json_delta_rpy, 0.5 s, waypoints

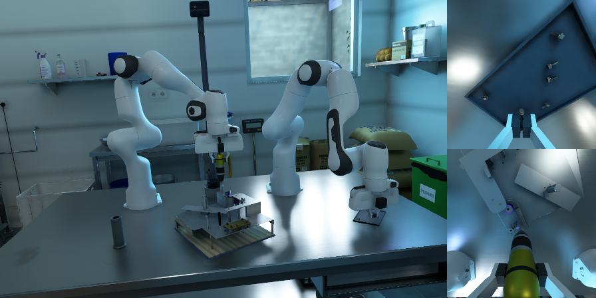R 301 17 255, 3 -1 -100, -1 -100 1, 34. L 487 588 27, -1 -1 -100, -16 99 -1, 3. Camera 1630 -83 572, -98 9 -20, 10 99 -6

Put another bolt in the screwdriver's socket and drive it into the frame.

{"right": {"position": {"x": 13.0, "y": 21.9, "z": 90.1}, "rotation": {"roll": 0.3, "pitch": 0.2, "yaw": 0.1}, "grip": 0.31}, "left": {"position": {"x": -17.5, "y": -124.5, "z": 60.0}, "rotation": {"roll": -21.4, "pitch": 11.4, "yaw": 21.4}, "grip": 0.07}}
